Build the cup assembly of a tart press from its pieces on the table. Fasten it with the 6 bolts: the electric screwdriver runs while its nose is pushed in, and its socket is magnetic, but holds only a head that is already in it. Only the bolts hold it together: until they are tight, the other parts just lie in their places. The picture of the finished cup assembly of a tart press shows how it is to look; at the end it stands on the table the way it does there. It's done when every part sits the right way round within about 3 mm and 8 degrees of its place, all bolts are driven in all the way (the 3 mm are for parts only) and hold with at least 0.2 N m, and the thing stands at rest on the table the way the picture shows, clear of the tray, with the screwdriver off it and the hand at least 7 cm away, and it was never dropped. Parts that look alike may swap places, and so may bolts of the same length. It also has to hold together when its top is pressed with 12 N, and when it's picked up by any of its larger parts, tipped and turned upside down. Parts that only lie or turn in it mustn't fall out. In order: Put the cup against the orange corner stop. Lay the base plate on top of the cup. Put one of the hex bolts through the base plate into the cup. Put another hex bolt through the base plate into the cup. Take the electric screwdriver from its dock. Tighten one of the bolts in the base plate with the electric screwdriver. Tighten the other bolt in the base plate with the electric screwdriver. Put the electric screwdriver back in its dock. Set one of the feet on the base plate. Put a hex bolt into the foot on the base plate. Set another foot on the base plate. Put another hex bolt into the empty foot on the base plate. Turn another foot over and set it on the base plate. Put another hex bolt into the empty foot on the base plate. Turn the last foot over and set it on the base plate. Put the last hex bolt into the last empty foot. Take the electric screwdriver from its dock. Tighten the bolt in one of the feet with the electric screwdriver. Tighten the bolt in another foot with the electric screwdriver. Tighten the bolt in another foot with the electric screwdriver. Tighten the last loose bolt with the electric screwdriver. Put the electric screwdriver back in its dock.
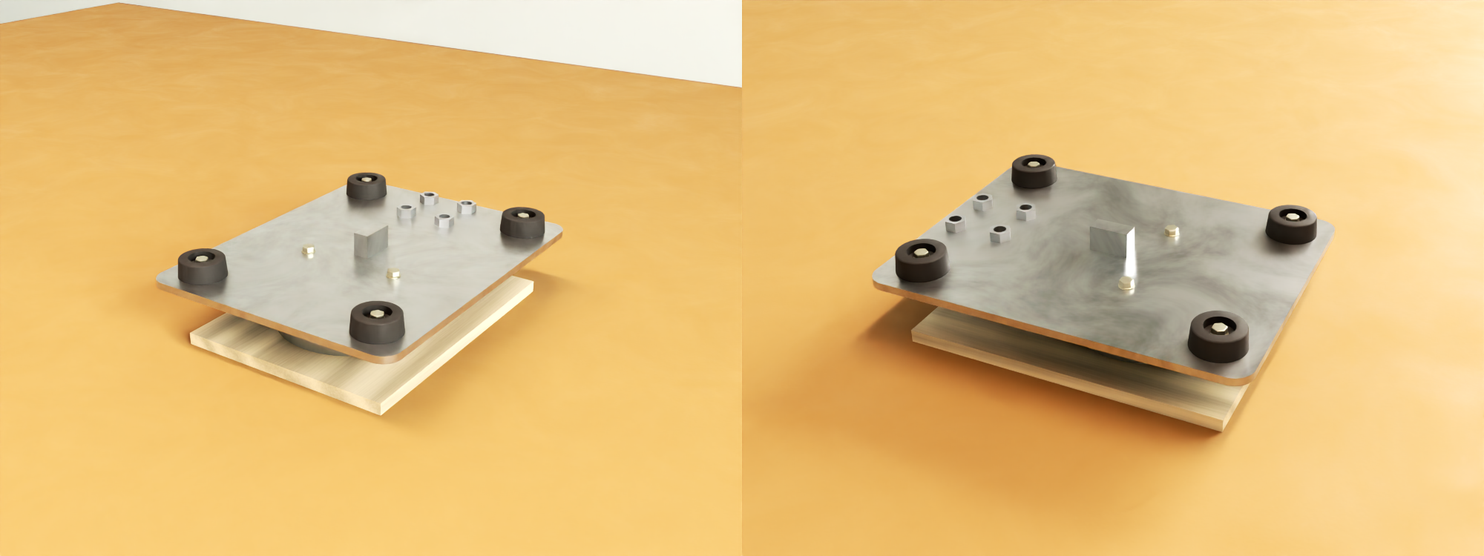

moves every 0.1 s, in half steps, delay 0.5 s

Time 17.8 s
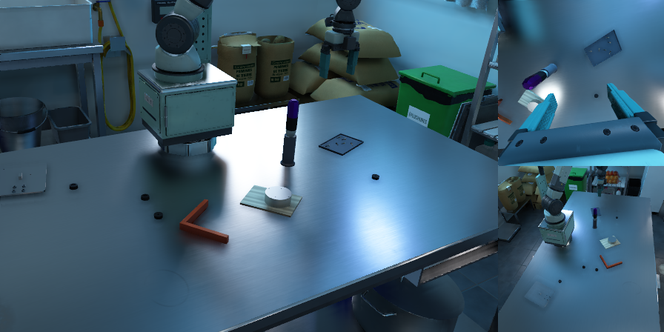C528 R574619630500600500587500550094e504519635

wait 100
R497502495
R492508488
R484520468
R472532447
R463542431
R457548420
R455548419
R454550417
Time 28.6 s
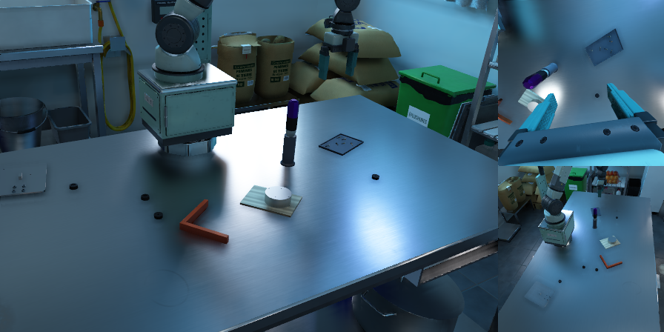C528 R573620628500600500586500550094e504519635

R455548419
R456550417
R455550419
R455548419
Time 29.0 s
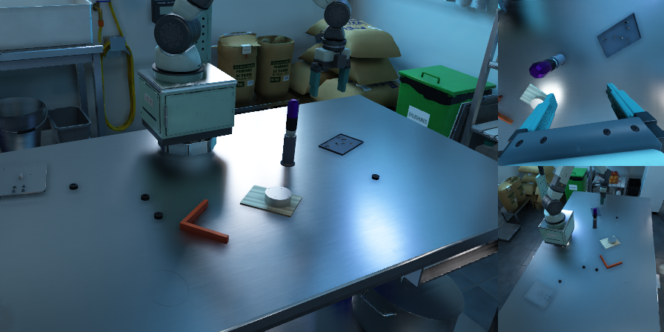C528 R565630612500600500586500550094e503519629

R454550417
R454552417
R456550417
R456548417
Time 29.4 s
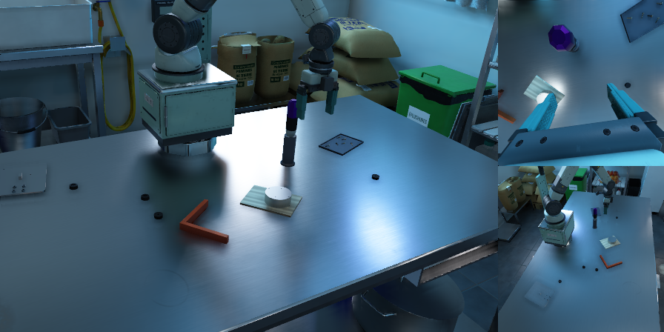C528 R555641595500600500586500550094e504522618

R457548420
R457548420
R464542435
R472536449
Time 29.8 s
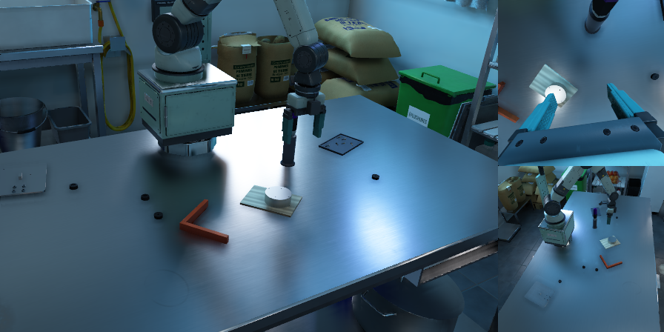C528 R545652576500600500586500550094e504527606

R483530472
R492524488
R499516496
R500508498
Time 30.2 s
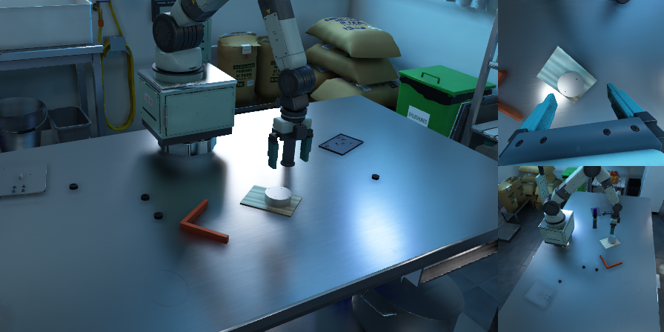C528 R535662559500600500587500550094e503535592

R500504500
hold
hold
hold
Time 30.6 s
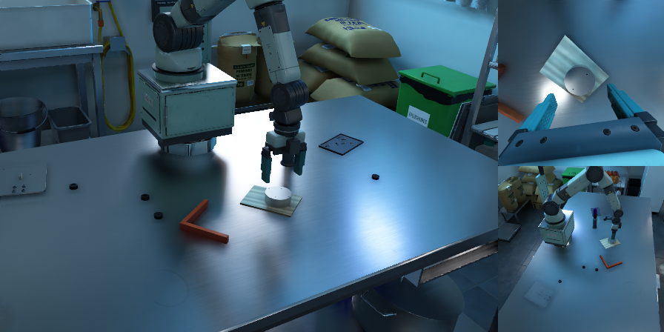C528 R532669554500600500586500550094e502540585

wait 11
R500506502
R498514502
R495532503
R495554505
R495562505
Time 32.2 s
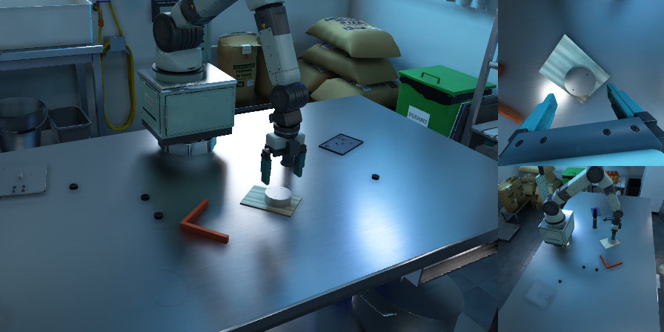C528 R532669554500600500586500550094e502541584

R495554503
R498536502
R500518500
R502508500
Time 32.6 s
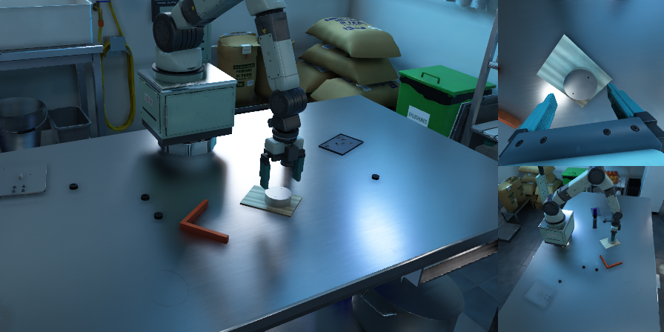C528 R531675554500600500586500550094e504543583

hold
hold
R498500500500500500460
R500500500500500500460
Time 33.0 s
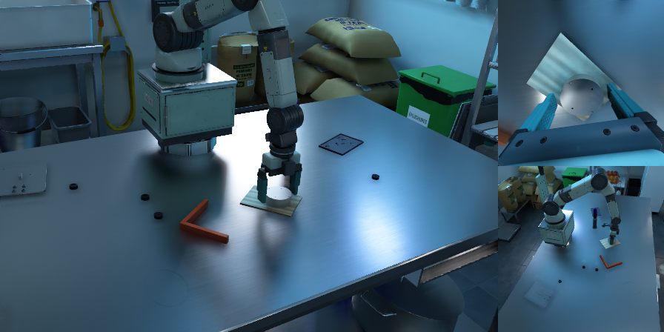C528 R531685555500600500586500550094e507552580

R500500500500500500460
R500500500500500500460
R500500500500500500460
R500500500500500500490
R500500500500500500490
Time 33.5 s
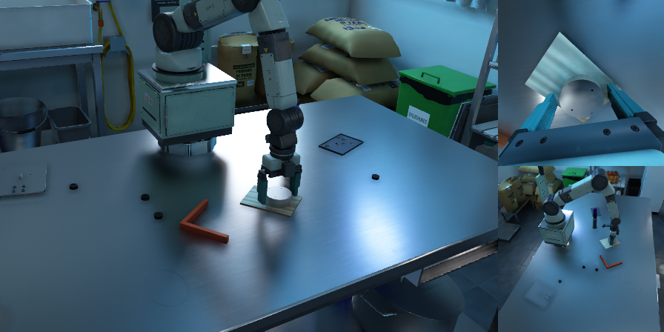C528 R531685555500600500586500550094e507552579

R500500500500500500490
hold
hold
hold
hold
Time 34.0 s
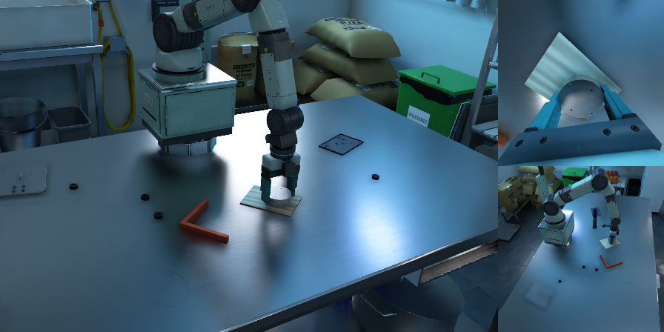C528 R531685555500600500586500550073e507552579

hold
hold
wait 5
R500494500
R500488500
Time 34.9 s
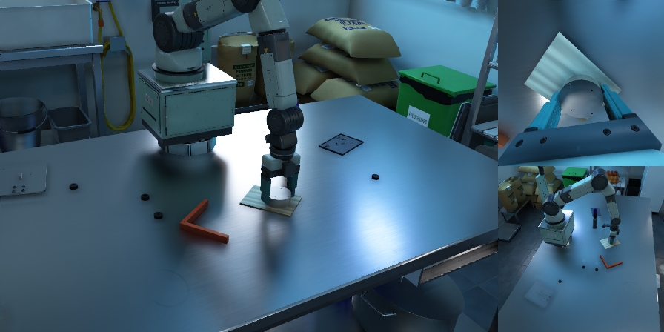C528 R531685555500600500586500550073e507553579

R498478498500502500500
R496472497500504500500
R494472491500510500500
R488482481500520500500
R481494474500528500500
R478498469500534500500
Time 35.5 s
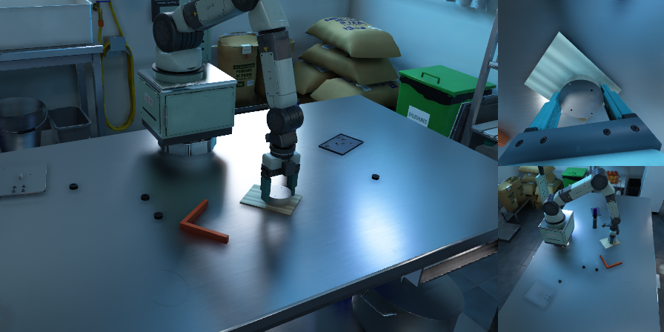C528 R531684555500600500587500550073e507552580

R478498467500536502500
R476498466500538502500
R476498466500538500500
R476496466500538500500
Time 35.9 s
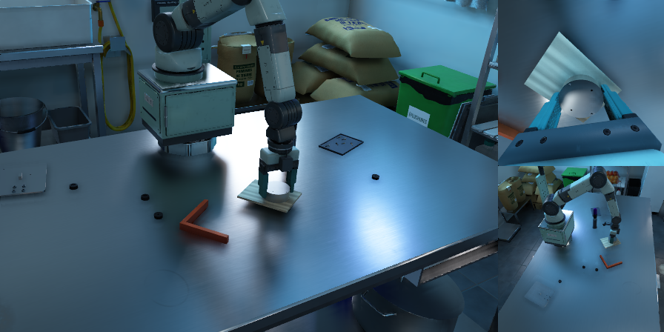C528 R528680552500600500592500540073e505549580

R474496466500538500500
R474496466500538500500
R476496466500536500500
R476498468500536500500
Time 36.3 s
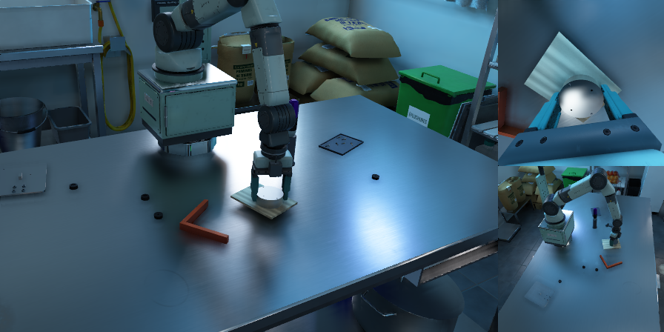C528 R523681545500600500599500513073e503550578

R479500471500532500500
R484500478500524500500
R489502485500516500500
R493508493500508500500
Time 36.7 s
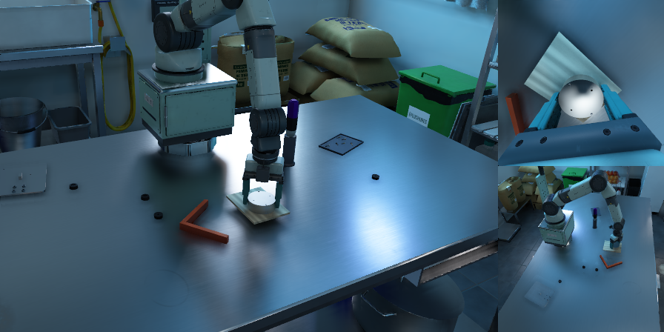C528 R518681538500600500599500484073e501551575

R498510500
R500506500
R500502500
hold
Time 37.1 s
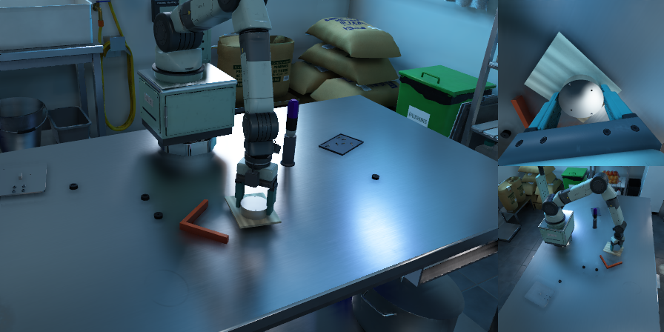C528 R514681532500600500593500463073e499553573

R500496500500502500500
hold
hold
hold
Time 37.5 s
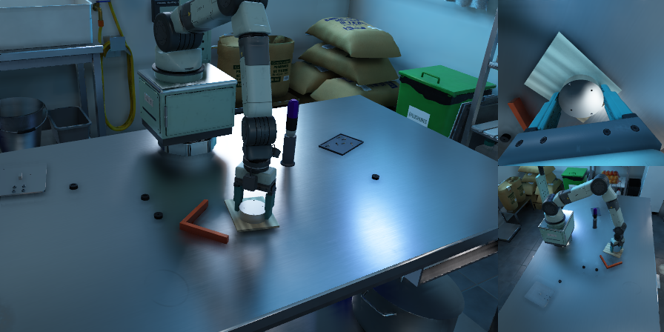C528 R513684531500600500592500461073e499555572

R500498500
R500502500
R500506500
R502506502
R502506500
R500506500
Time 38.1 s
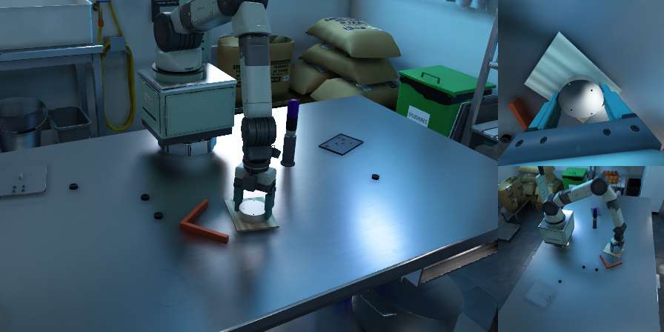C528 R513684531500600500592500460073e499555572

R500496500
hold
hold
hold
